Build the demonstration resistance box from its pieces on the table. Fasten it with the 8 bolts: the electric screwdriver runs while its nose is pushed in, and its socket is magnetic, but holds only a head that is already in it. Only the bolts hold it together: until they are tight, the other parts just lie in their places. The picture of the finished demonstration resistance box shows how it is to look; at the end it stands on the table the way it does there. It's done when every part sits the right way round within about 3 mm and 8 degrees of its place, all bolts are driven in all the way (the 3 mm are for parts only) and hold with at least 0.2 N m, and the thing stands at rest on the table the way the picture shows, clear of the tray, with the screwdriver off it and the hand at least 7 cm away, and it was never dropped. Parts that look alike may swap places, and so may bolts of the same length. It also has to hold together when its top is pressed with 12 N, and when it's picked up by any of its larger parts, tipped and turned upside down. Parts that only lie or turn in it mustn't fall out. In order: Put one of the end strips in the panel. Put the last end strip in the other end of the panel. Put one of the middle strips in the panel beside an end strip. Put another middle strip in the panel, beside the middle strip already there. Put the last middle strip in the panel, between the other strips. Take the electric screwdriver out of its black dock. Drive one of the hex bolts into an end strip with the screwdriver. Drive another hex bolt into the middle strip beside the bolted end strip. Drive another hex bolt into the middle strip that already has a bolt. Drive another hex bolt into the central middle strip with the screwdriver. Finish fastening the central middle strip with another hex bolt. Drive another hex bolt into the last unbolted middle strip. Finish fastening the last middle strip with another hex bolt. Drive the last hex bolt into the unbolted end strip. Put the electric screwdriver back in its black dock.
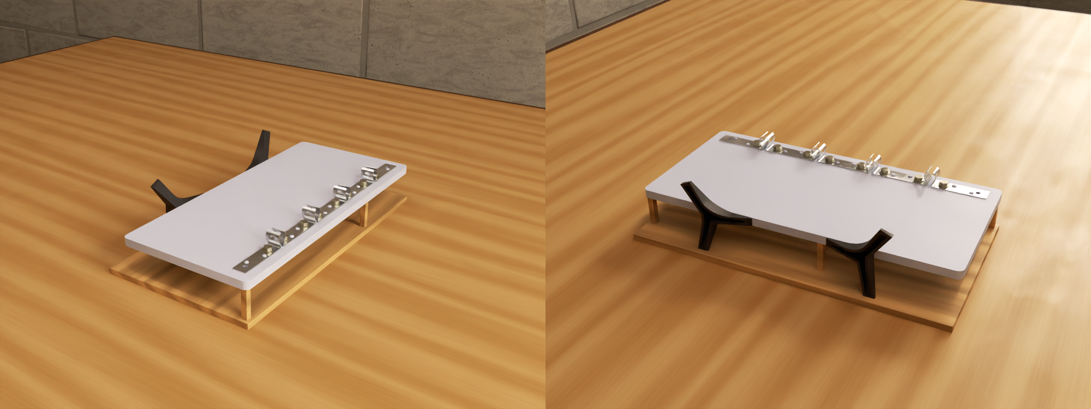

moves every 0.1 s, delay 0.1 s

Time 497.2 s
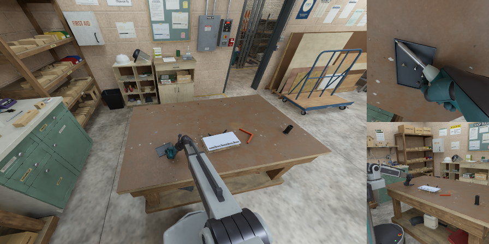C542 R460709387401515495516598488000t536565602i519531573m505528574r492526568l480527568e510665367

R500500501
Rr501501492
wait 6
Rt499503498
hold
hold
hold
Rr500500492
hold
hold
hold
Rr499500492
hold
hold
Rt498502499
hold
R500500502
R499500502r500500493
R499500503
R499501504
R499501504t498503498r501500492
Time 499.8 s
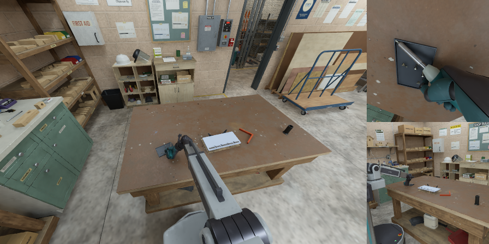C542 R459709388401515495516598488000t536565602i519531573m505528574r491526568l480527568e510665367

R499501504
R499501504
R499501504
R499501503
hold
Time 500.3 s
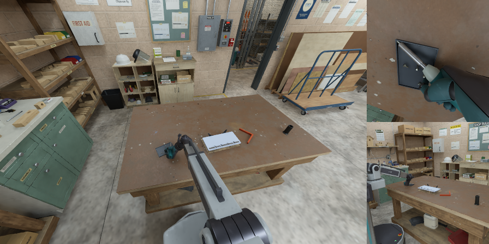C542 R459709388401515496516598488000t536565601i519531573m505528574r492526568l480527568e510665368

hold
hold
R501500502
Rt498503499
R501500501i500499495
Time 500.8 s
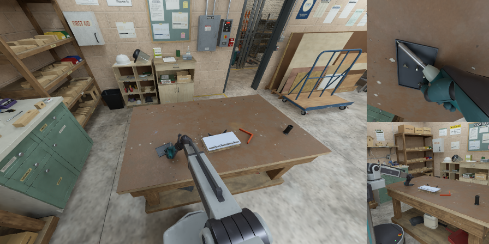C542 R459709388401515496516598488000t536565601i519531573m505528574r492526568l480527568e510665368

R501500500
R501499499l502500484
R501499499
Ri501499495
hold
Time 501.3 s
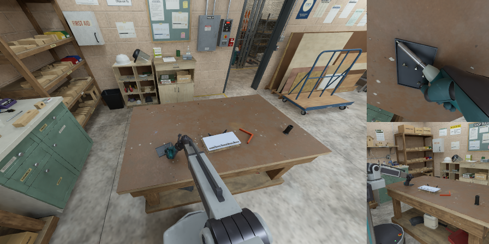C542 R459709387401515494515598488000t536565602i519532574m505528574r492526568l480527568e510665367

Rr500501493
hold
hold
Rl503500483
hold
hold
Rr499500492
hold
hold
hold
Rr500500492
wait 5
Rr501500492
hold
hold
Rt498504498
Ri502499495
hold
Rr500500492
hold
hold
Ri501498494
hold
hold
hold
hold
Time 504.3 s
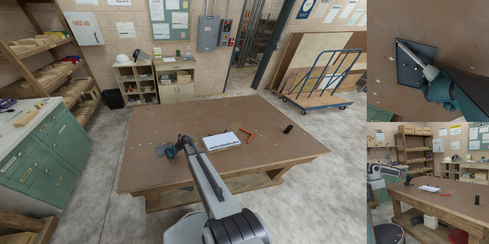C542 R459709387401515494515598488000t536565602i519531574m505528574r491526568l480527568e510665367

Ri500499494
hold
Rl502500484
Rt499504498
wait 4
Rr499500492
hold
Rl503500483
Rr500500492
R501499500
R501498499499500500500t498504497i501499494
R501494497497500499500
R501488496494500499500
R501482495492500499500t498503498
R502478494492500499500
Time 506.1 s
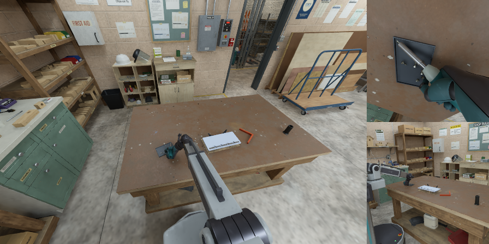C542 R460704385401515493516597481000t536566601i519532573m505528574r491526568l480527568e510661367

R502480495493500499500r501500492
R501485496495499499500t498503499
R500492498
hold
R501499501500500500500t498503499r500500492
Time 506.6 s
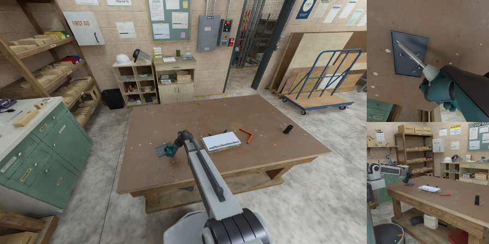C542 R460698383402516492518595474000t536566602i519532573m505528574r492526568l480527568e510655368

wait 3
Rt498503498
hold
hold
R501500500
hold
hold
Rl502500484
hold
hold
Rr499500492
hold
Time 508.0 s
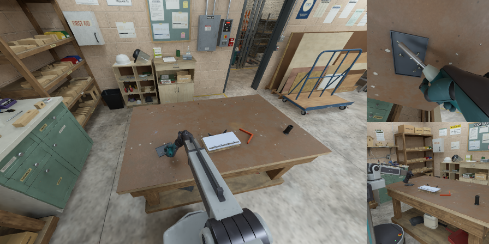C542 R460698383402516492517595474000t536565602i519531574m505528574r492526568l480527568e510655368

hold
Rr500500492
hold
hold
Ri502498495
hold
hold
Rl503501483
hold
Ri501499494r501500492
hold
hold
hold
Rt499502499i500499494
Rr500500492l502500483
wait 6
Rt498503499
hold
hold
Rt498503498r499500492
hold
hold
hold
hold
Rr500500492
hold
hold
Ri501498494
Rr501500492
hold
Rl503501483
hold
hold
Ri501499494
hold
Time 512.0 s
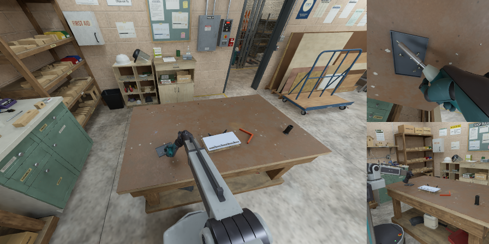C542 R460698383402516492517595474000t536565602i519531574m505528574r491526568l480527568e510655368

hold
hold
Rl502500483
Rr500500492
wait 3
Rr499501492
hold
hold
R502498502499501500500
R506496505498504500500
R514493510496508501500r500500492
R522489516493512502500
R529485521491515504500
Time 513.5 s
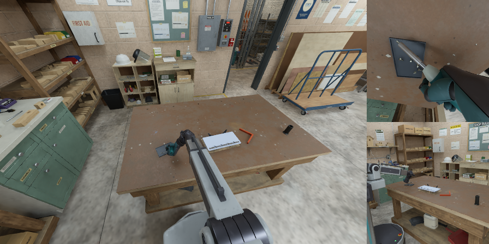C542 R467694389401513504510593464000t536565602i519531574m505528574r491526568l480527568e516654369

R535483524489518505500
R539482525488520505500t498503498
R541482524488520505500r501500492
R542482521489519506500
R542483520489518506500t498503499
